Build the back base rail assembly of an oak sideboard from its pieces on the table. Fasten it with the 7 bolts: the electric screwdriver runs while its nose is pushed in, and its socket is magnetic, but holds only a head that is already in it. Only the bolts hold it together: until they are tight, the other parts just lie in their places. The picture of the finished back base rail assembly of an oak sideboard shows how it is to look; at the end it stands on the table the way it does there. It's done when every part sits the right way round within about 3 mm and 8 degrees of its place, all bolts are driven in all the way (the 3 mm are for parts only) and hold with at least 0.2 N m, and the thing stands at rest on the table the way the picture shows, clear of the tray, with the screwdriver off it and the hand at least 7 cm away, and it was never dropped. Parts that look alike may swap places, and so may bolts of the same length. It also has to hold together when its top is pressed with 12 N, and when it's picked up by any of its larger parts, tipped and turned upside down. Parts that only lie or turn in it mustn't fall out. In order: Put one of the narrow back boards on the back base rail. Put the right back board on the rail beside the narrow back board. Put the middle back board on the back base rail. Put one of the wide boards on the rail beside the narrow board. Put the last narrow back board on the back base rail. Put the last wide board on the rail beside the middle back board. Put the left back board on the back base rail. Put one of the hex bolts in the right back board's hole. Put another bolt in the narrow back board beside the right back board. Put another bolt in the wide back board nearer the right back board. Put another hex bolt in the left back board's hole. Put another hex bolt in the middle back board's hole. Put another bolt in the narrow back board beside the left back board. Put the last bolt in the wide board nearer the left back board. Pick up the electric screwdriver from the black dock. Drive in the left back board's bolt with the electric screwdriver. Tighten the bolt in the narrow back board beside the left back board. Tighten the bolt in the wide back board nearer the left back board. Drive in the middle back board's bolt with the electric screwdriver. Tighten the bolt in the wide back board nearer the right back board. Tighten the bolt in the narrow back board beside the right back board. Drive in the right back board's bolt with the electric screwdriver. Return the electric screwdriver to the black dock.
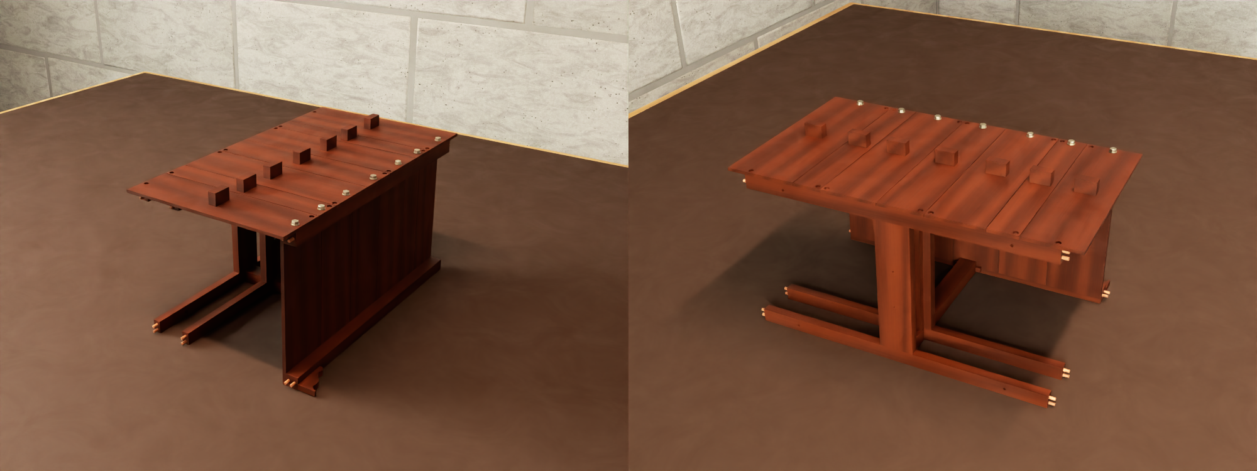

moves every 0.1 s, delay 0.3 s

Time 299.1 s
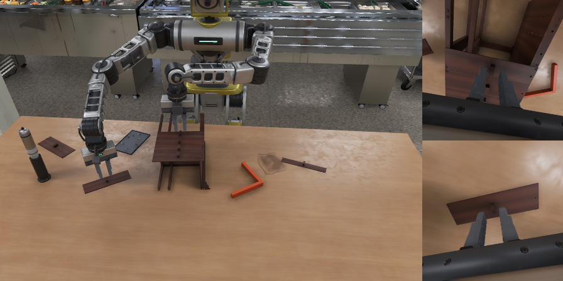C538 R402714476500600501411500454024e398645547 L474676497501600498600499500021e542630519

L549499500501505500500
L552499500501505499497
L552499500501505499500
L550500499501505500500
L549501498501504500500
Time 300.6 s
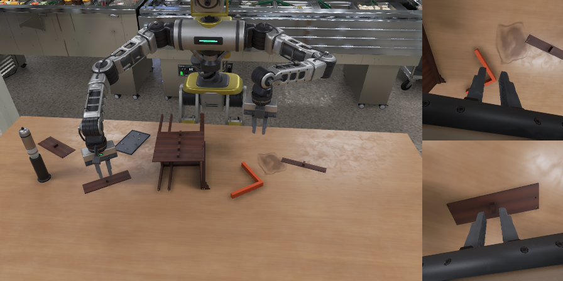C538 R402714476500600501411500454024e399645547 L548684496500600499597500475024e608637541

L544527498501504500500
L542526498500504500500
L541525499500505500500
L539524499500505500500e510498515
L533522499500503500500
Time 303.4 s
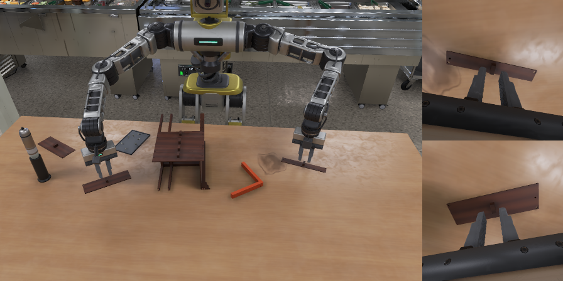C538 R402714476500600501411500454024e398646547 L590716496500600500592500461024e620641558

hold
hold
L500500500500500500476
hold
hold
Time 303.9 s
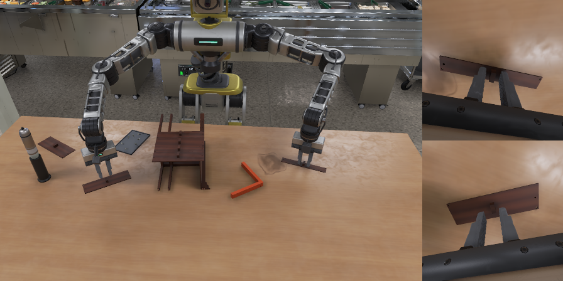C538 R402714476500600501411500454024e398646547 L591721496500600499592500461024e620642558

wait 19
R500503500
R500507500
R501511499
R501514499
R500512499
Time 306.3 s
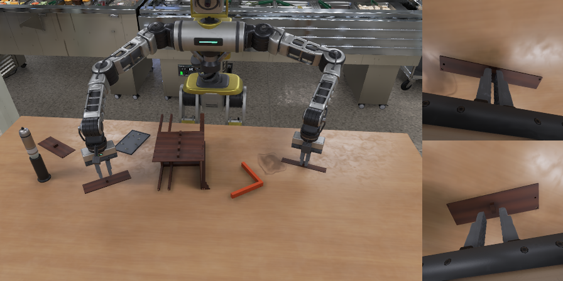C538 R402715476500600501411500454024e399646547 L591721496500600499592500461007e620642558

R499509499
R499505500499500500500
hold
hold
hold
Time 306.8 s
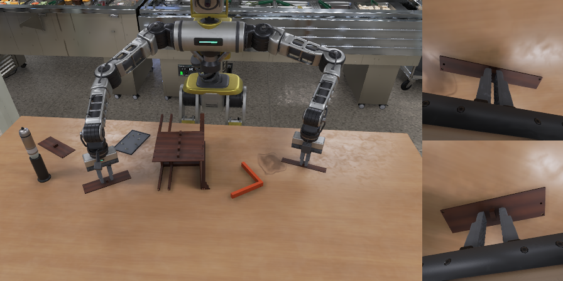C538 R402721476500600501411500454024e401649546 L591721496500600499592500461007e620642558

R500500500500500500476
hold
R500500500
hold
hold
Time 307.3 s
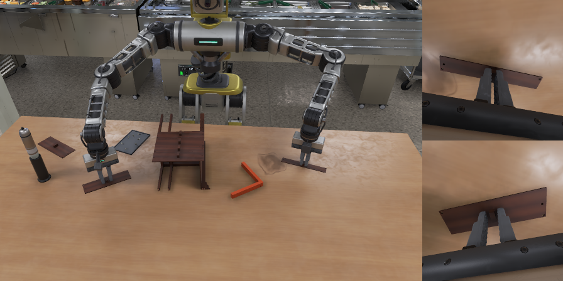C538 R402721476500600500411500454007e400649546 L591721496500600499592500461007e620642558

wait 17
R500496500 L500496500
R500489499 L499489500
R500482500500498500500 L499482500
R502479501500495500500 L500479501
R505475502500491500500 L500478500
R508470503500484500500e492484503 L499478499
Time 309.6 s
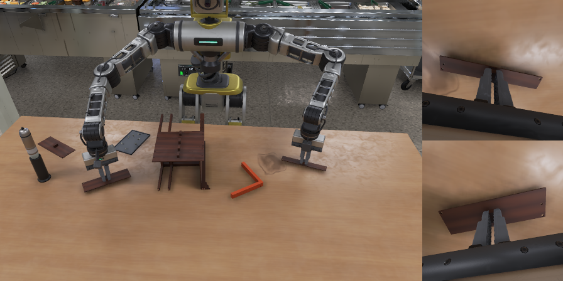C538 R402717476500600500412500453007e399647547 L590717496500600499592499461007e620641559

R512466505501477500500 L500480500
R516463507501471500500 L500485500
R518461508500467500500 L500492500
R517460509500466500500 L500496499
R518460509501466500500
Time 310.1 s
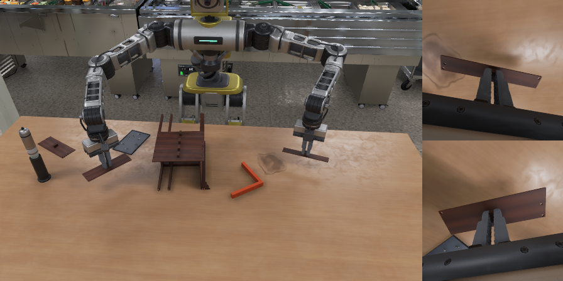C538 R407700478500600500433500425007e394639549 L590706496500600499592500461007e622637560

R519460509501466500500e497481500 L500500500
R522464509500466500500 Le500500500
R525471511500466500500e501488499
R530479512500466500500 Le500497500
R534490514501466500500e504500496
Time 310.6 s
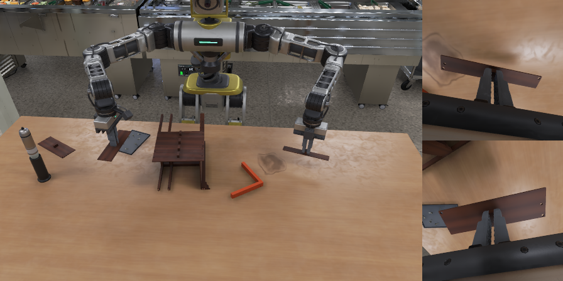C538 R418679483499600500492500400007e392630550 L590705496500600499592500461007e622638560

R538493516500466500500 Le500496500
R540500519501466500500
R541499519500466499500
R541500519500466499500
R542499518500466500500
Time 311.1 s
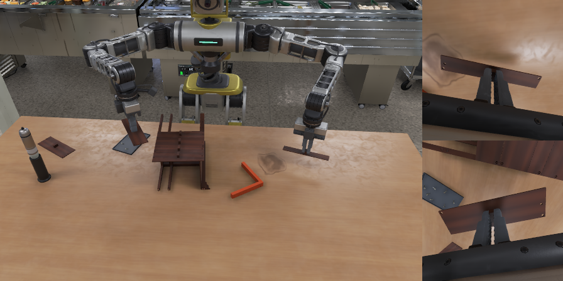C538 R437672492499600499555500416007e394627548 L590704496500600499592500461007e622637560

R542499518501466500500
R541500518501467500500
R539502517500469500500
R534505514500473500500
R526508511500479499500
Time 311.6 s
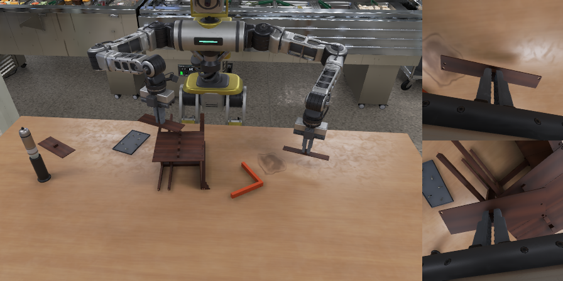C538 R459672502500600500594500467007e401628542 L590705496500600499592500461007e622637560

R518511508500485499500
R509513504500492500500
R503512501
R501509499
R500505499
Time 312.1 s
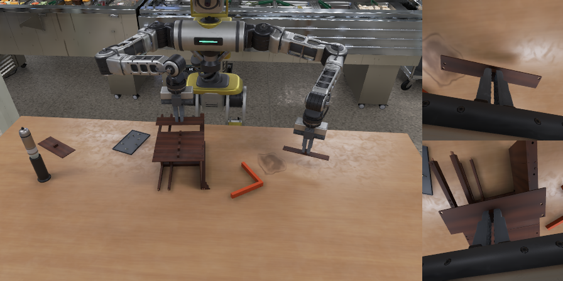C538 R472676508500600500600500502007e407631538 L590705496500600499592500461007e622637560

hold
hold
hold
hold
R500500500
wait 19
R500502501
R500503501
R500504501
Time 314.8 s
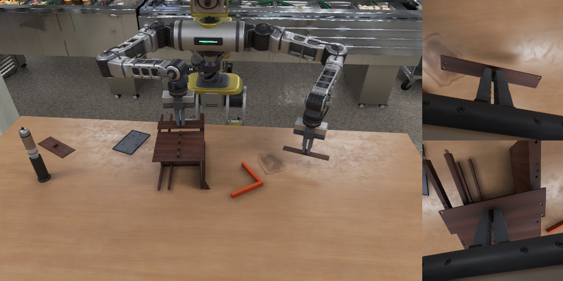C538 R472679507500600500600500502007e407632538 L590705496500600499592500461007e622637560

R500504501
R500505501
R500505501
R500505500
R500505500
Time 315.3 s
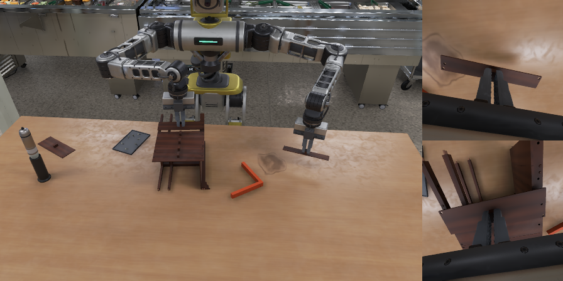C538 R472681508500600500600500502007e407634539 L590705496500600499592500461007e622637560

hold
R500502501500500500500
hold
hold
hold
hold
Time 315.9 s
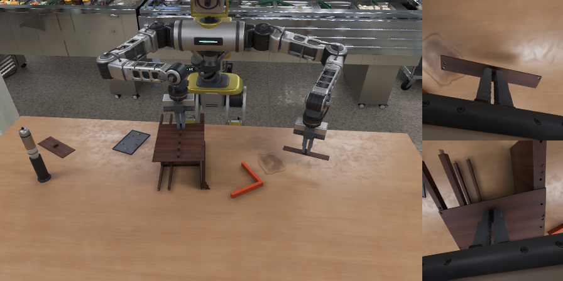C538 R472683508500600499600500501007e407634539 L590705496500600499592500461007e622637560

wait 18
R500502501501500500514 L499499500500501500500
L496497501500503500500
R500500500500500500500 L490494502500507500500
R500492500 L481490503500513500500
R499485500 L472485505500519500500
R494483501500504500500e495489502 L465480508500525500500
R487486501500510500503 L460477509500529500500e493497487
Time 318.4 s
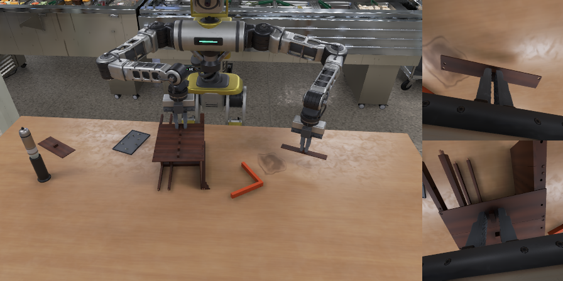C538 R472682508500600500600500501021e407634539 L586702497500600499587500451007e621637559

R477489503500517500500 L457474508501531500500
R468492505500524500500 L455473507501531500500
R459498507501530500500 L455474508500531500500
R452500508500534500500 L456474509500531500500
R450500508500536500500 L456475509500531500500
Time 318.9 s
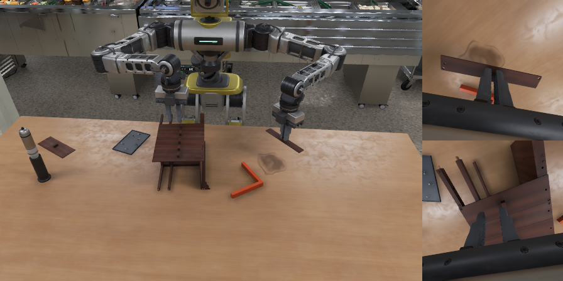C538 R462675509500600499597500477024e399629543 L564689501500600500549500413007e616636551

R452499508500536500500 L454476509501532500500
R452500507501536500500 L454477508501531500500e471490472
R451501507501537500500 L455479509500531500500
R451501508500537500500 L454485509500531500500
R452501509500536500500 L452490509500531500500
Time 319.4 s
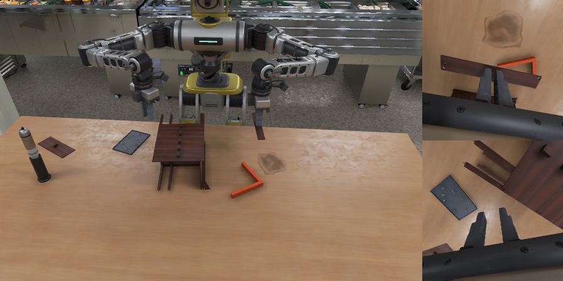C538 R436675513500600500562500421024e383630561 L539676505500600500491500400007e603632536

R453501508500536500500 L451495509500531501500
R453503507501536500500 L450499510500531501500
R452507508501536501500 L449502509500531500500
R452511508500536501500 L449502508500531500500e453496486
R454516507500536500500e494500524 L449500509500531501500
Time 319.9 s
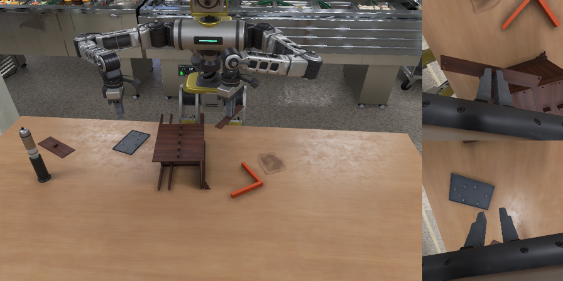C538 R410676517501600500496500400024e374630579 L513671510500600500436500423007e582630523

R456520507500536500500 L450499509500531501500
R457521507500536500500 L452501509500530501500
R456523507500536500500 L455504508500528501500
R456522507500536501500 L463507507500523501500
R456522509500536501500 L473510507500517500500
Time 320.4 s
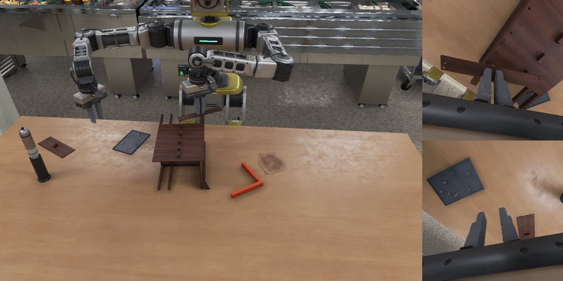C538 R385685521501600500433501426024e371630592 L485671515500600501404501471007e556629518

R457523510500536500500 L484512505499510500500
R457523509500536500500 L493513502499504501500
R457522508500536500500 L498511500500501501500
R457521507500536501500 L500507500
R458521507500535501500 L500503500
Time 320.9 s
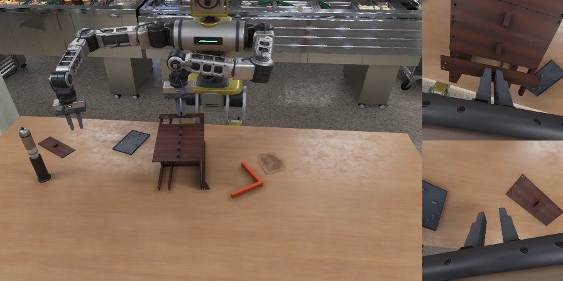C538 R360697526501600500401501486024e370632596 L472677518500600500400500499007e544631519

R461522507500533500500
R468520506500527500500
R476517504500519501500
R485513502500511501500
R493510501500505501500
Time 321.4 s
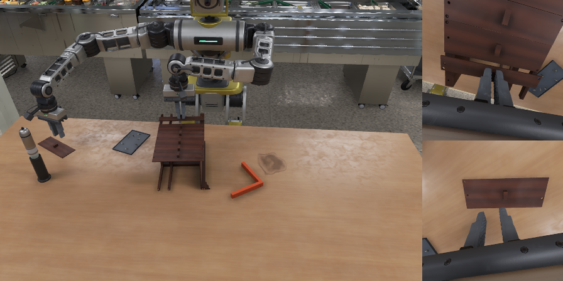C538 R339709530501600501412500547024e371636591 L472678518500600500400500499007e544632519

R498506500500502500500
R500504499
hold
hold
hold
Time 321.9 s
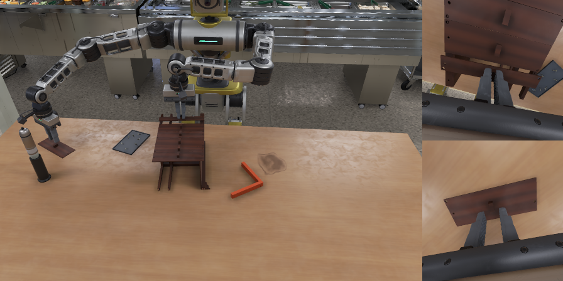C538 R335714530501600501418500557024e372638587 L472678518500600500400500499007e544632519

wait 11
R500502500
R499506499e500498497
R499511499499500501500 Le500499500
R498512499e502504496 L500500500
R499512500
R499513500
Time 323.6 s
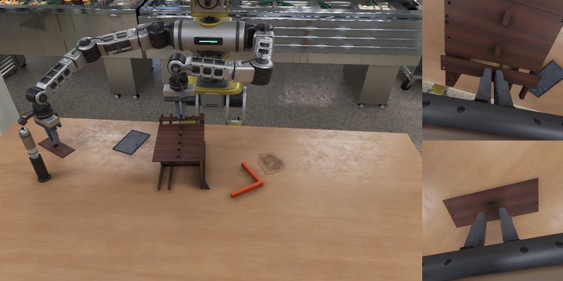C538 R335716530500600501417500557024e372637586 L472679518500600501400500499007e544632519

R499506498
hold
hold
R500500500500500500476
hold
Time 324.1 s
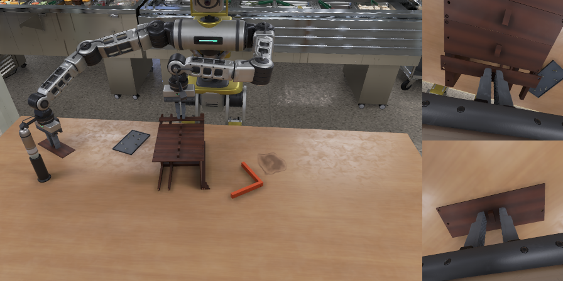C538 R334721529500600500418500557024e373640584 L472679518500600500400500499007e544632519

hold
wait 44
L500502500
L500504500
L500505500499500500500
L501505500
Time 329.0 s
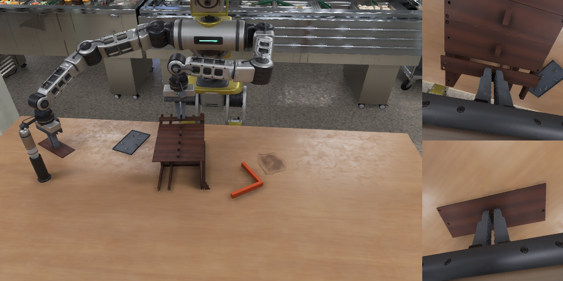C538 R334721529500600500418500557007e373640584 L472679518500600500400500499007e544632519

L501506500
L500506499
hold
hold
R500500500
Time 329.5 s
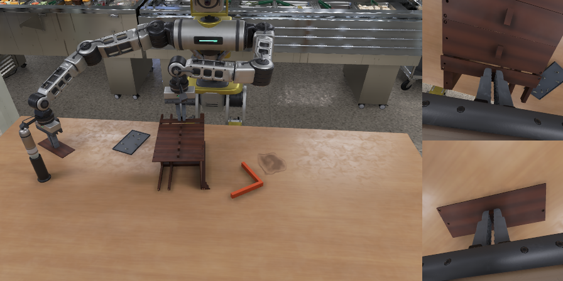C538 R334721529500600500418500557007e373640584 L472682518500600500400500499007e544633519

hold
hold
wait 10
L500502500
hold
L500500500
